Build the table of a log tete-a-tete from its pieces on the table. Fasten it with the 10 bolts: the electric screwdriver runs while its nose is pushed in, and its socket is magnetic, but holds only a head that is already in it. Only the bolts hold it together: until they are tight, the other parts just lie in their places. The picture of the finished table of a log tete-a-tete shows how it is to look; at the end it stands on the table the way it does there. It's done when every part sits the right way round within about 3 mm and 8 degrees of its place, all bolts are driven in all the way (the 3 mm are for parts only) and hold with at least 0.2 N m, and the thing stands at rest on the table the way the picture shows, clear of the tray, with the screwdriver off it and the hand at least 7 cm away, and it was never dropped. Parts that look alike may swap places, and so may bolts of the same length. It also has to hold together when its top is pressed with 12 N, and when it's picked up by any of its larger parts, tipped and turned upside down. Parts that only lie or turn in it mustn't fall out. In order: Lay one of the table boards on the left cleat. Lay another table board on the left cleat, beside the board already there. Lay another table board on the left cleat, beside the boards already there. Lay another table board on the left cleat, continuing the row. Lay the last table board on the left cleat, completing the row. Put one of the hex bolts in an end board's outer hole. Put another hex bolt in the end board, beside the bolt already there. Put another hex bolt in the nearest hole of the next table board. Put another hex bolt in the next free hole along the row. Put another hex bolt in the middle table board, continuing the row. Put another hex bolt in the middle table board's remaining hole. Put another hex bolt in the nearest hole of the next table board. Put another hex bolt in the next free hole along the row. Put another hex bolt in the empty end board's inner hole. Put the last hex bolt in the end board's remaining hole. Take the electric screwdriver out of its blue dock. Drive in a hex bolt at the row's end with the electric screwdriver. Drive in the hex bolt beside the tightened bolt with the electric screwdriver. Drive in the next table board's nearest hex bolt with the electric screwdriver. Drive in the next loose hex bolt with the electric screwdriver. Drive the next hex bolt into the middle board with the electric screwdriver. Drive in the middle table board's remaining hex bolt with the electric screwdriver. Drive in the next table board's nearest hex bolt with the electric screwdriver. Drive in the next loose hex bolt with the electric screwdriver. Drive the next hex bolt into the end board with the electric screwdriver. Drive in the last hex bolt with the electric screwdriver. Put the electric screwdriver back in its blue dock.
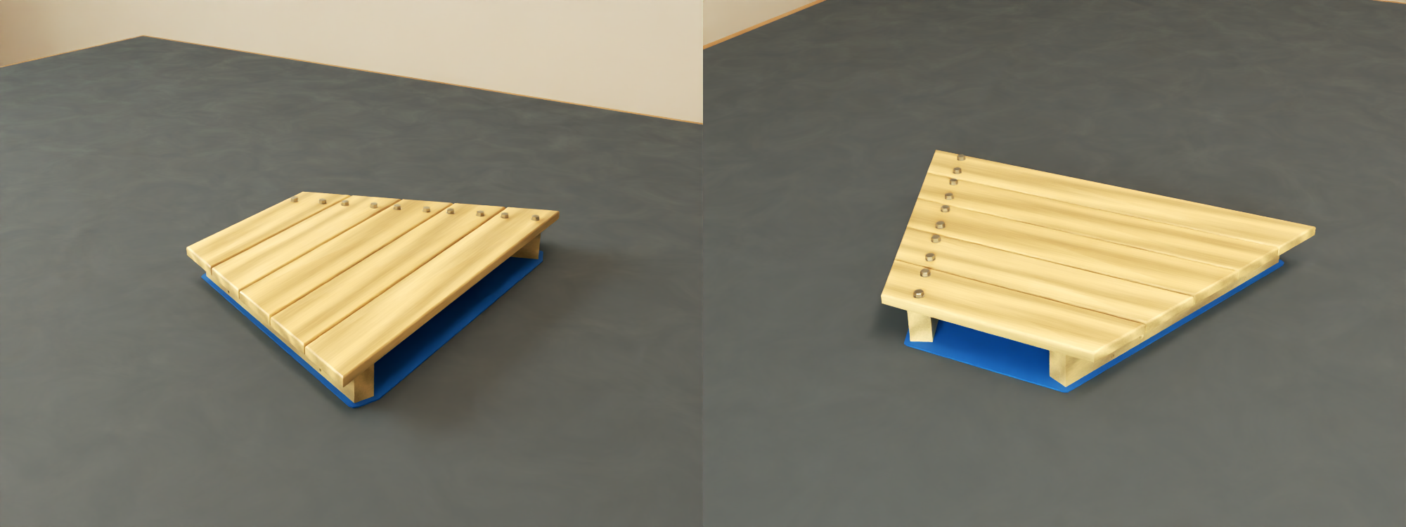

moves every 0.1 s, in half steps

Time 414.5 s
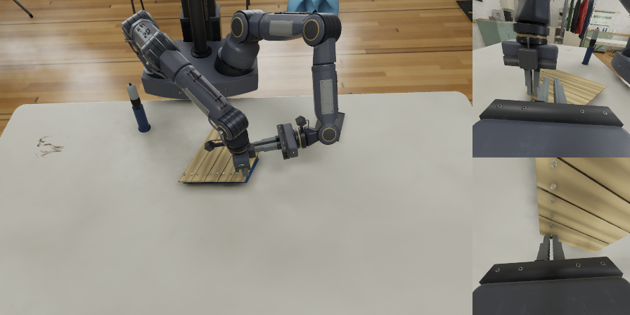C551 R501745429514599501490500599006e439661480 L507727441402515490490500599009e559657497

hold
hold
hold
hold
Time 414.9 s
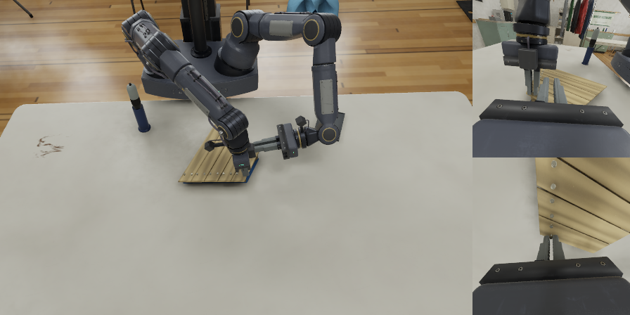C551 R501745429514599501490500599006e439661480 L507727441402515490490500599009e559657497

hold
hold
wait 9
R499498503500500500514
R499498503500500500503
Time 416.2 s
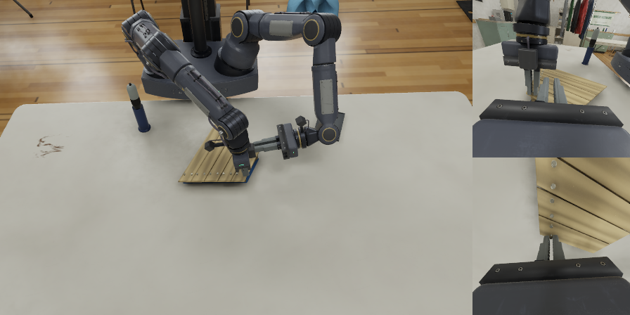C551 R501745429514599501490500599006e439661480 L507727441402515490490500599009e559657497

hold
hold
R496498502
hold
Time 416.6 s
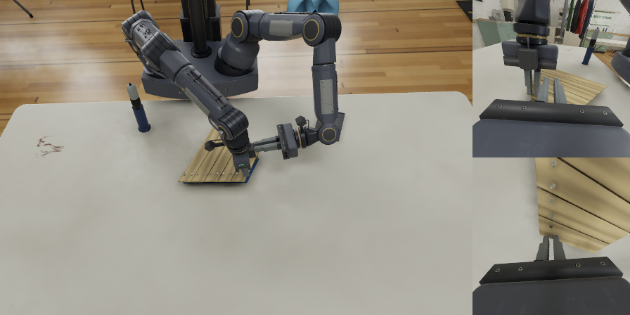C551 R501745429514599501490500599008e439661480 L507727441402515490490500599009e559657497

hold
R498494501
R498488501
R496474502
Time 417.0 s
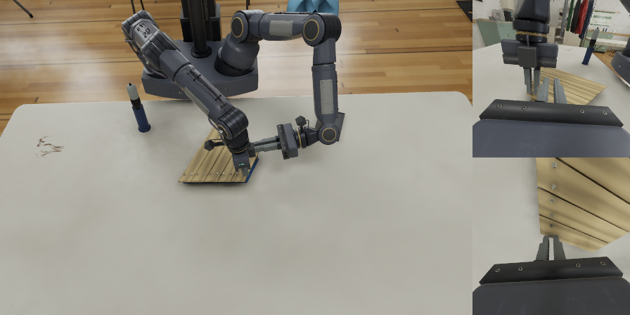C551 R501743428514599501490500599008e439661481 L507727441402515490490500599009e559657497

R490460503499500498492 L495496503497500499540
R478452505 L487492506493502495540
R461454506 L475486513486504489540
R437462507 L456476520475506481540
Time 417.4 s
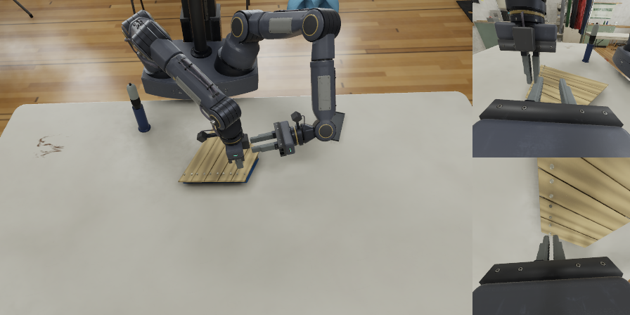C551 R495734429515599501490501599000e434653482 L504725443402520490492508599039e558654498

R414476507 L437468527464508473540
R397488509 L423456534456514466534
R389496511 L415450540452518462500
R391498510 L416452542452522462500
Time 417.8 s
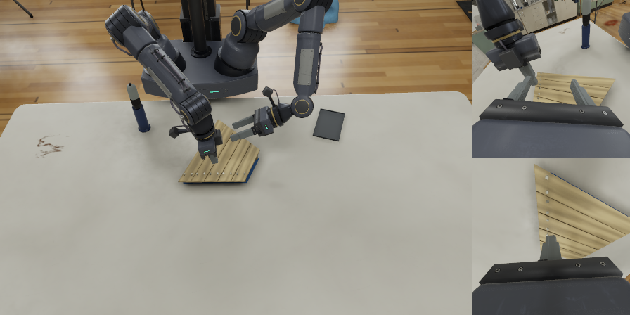C551 R473732431515599501490501599000e418642483 L488716450409539490508541591080e551636505

R387498507 L416452542452526462500
R390498508 L417452540454528463500
R393498509 L419452539457530463500
R389496511 L417452540457534463500
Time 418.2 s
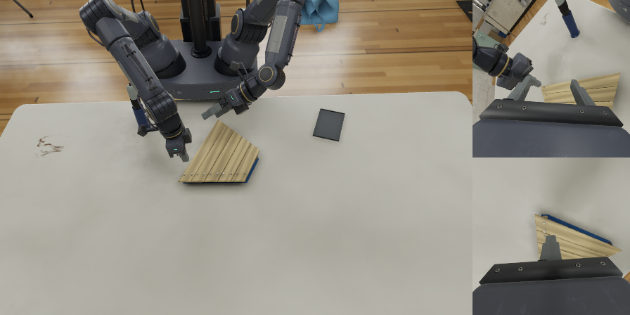C551 R450732433515599501490501599000e401635487 L470706459420560492540563567080e541620517

R391496510 L419454539460536464500
R393496509 L417456540461540463500
R394494508 L415460540463542463500
R396496516 L415470540463546463500
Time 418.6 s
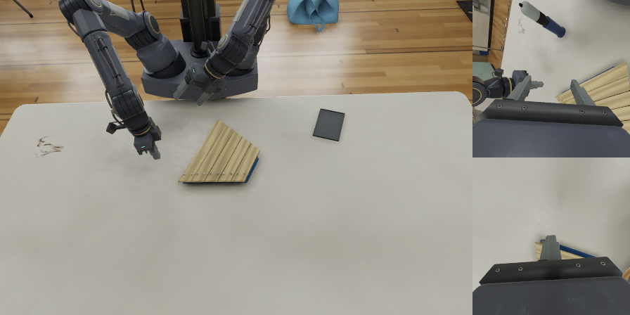C551 R427731436515599501490501599000e387631493 L453698468437577493572562530080e530612526

R402498527 L413480541468550463500
R405498539 L412488542470554462500
R406498549 L409492546471558461500
R409496555 L411496549477558462500
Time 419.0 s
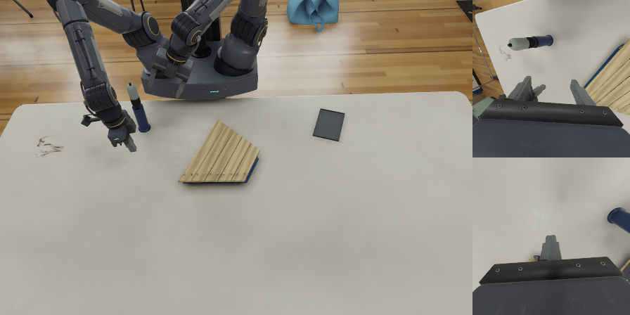C551 R408731444515599501490501599000e375627502 L436696476456590495589543489080e517610524

R410496557 L412496549481560462500
R410498561 L411494545484562463500
R412500562 L412492542488562463500
R413498564 L414494543492562466500
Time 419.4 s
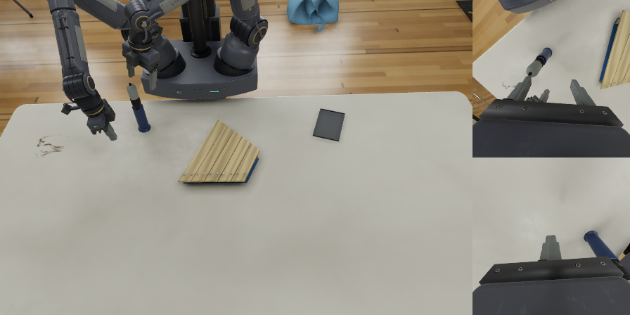C551 R387731458515599501490501599000e367622515 L414694486484599498580512441080e496612518

R412494562 L424500540496556470500
R412492562 L443510533499544476500
R416494560 L464516522499530485500
R415494563 L484516513501516493500
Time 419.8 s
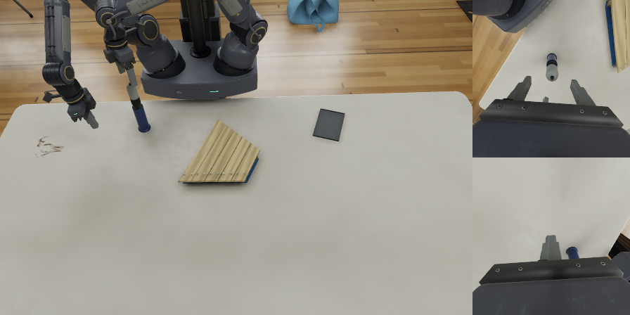C551 R368730472515599501490501599000e364619527 L403697493500600499559500420080e477618515

R418494564 L497512504
R422494559 L503506501500500500500
R438498547
R458500532 L501498502
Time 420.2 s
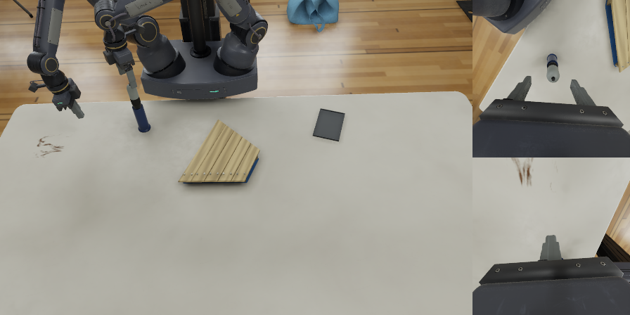C551 R353729483515599501490501599000e363617536 L403698493500600500559500419080e476619515

R477500521
hold
hold
R503498501
hold
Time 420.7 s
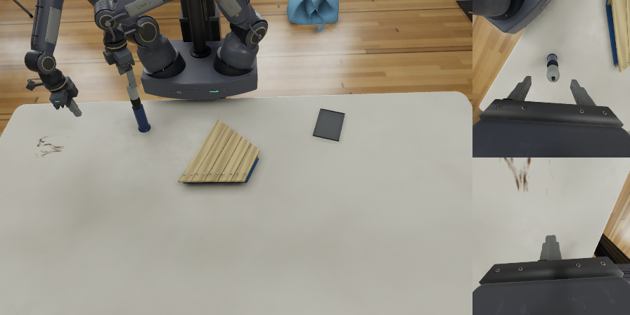C551 R351730485515599501490501599000e363616537 L403698493500600500559500419080e476619515

R501498502
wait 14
L503506501
L504518500500500500476
L505534497
